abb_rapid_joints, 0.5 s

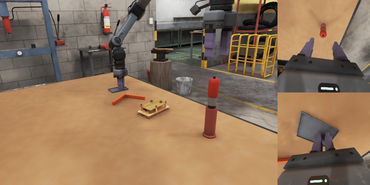R joints 13 52 -54 78 -46 -29 -37, 314 -392 15, 0 0 -100, -81 -58 0, 14. L joints 78 70 -103 135 -75 -20 -116, 288 300 303, 0 0 -100, -100 -3 0, 62. Torso joints 617. Base. Camera 819 714 400, -47 -82 -33, -86 51 -4
T_ROB_R: MoveAbsJ [12.9,51.7,-54.4,77.9,-46.1,-29.2,-36.6], vmax, fine, tool0;
T_ROB_R: g_MoveTo 14.2;
T_ROB_L: MoveAbsJ [78.5,69.7,-103.2,134.6,-75.1,-19.5,-115.7], vmax, fine, tool0;
T_ROB_L: g_MoveTo 62.3;
Set_torso [617.2];
Set_base [0.0,0.0,0.0];

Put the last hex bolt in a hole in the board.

T_ROB_R: MoveAbsJ [13.0,51.5,-54.5,77.6,-46.0,-29.1,-36.7], vmax, fine, tool0;
T_ROB_R: g_MoveTo 0.0;
Set_base [0.1,0.0,0.0];
